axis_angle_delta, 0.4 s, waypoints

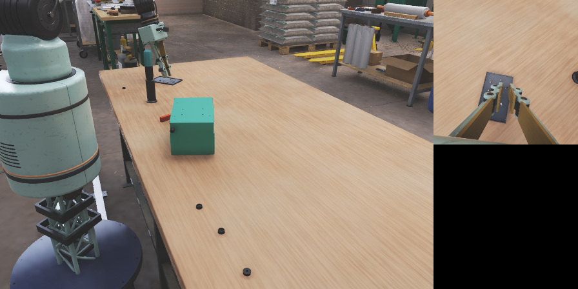R 777 98 56, 3 -29 -96, -100 -9 -1, 18. Base. Camera -607 -960 538, 78 43 -46, 48 -88 0

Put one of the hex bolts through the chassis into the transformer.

position: -0.1 -0.1 -1.1; rotation: -0.56 0.82 -0.12 0.4
base: 0.0 0.0 0.0
